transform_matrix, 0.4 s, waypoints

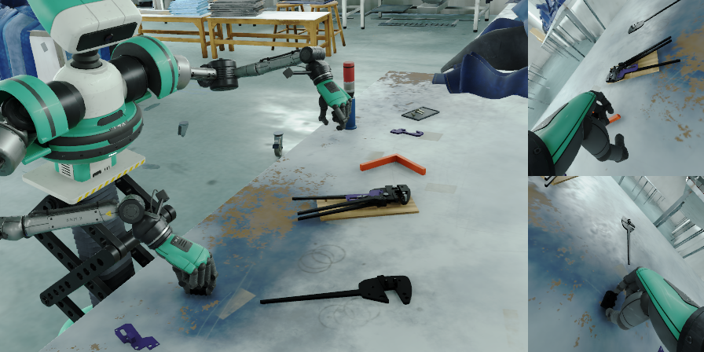R 521 -222 15, 0 1 -100, 95 30 0, 17, tips 15 24 124, 15 69 125, 7 45 63, -10 42 56, -22 41 51. L 526 449 121, -1 2 -100, -89 46 2, 27, tips 16 -18 107, 16 -76 107, 6 -44 74, -10 -40 66, -21 -39 60. Base. Camera 1178 -944 720, -49 76 -43, 86 51 -9
right matrix: -0.304 0.953 -0.003 0.521 0.953 0.304 0.005 -0.222 0.006 -0.001 -1.000 0.015; gripper: 0.017; thumb: 0.015 0.024 0.124; index: 0.015 0.069 0.125; middle: 0.007 0.045 0.063; ring: -0.010 0.042 0.056; little: -0.022 0.041 0.051
left matrix: -0.461 -0.887 -0.012 0.526 -0.887 0.461 0.021 0.449 -0.013 0.020 -1.000 0.121; gripper: 0.027; thumb: 0.016 -0.018 0.107; index: 0.016 -0.076 0.107; middle: 0.006 -0.044 0.074; ring: -0.010 -0.040 0.066; little: -0.021 -0.039 0.060
base: 0.000 0.000 0.000

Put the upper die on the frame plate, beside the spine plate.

right matrix: -0.304 0.953 -0.003 0.521 0.953 0.304 0.005 -0.222 0.006 -0.001 -1.000 0.020; gripper: 0.002; thumb: 0.017 0.048 0.116; index: 0.018 0.045 0.117; middle: 0.007 0.044 0.063; ring: -0.011 0.042 0.056; little: -0.021 0.041 0.051
left matrix: -0.462 -0.887 -0.013 0.531 -0.887 0.462 0.020 0.449 -0.012 0.020 -1.000 0.124; middle: 0.006 -0.044 0.073
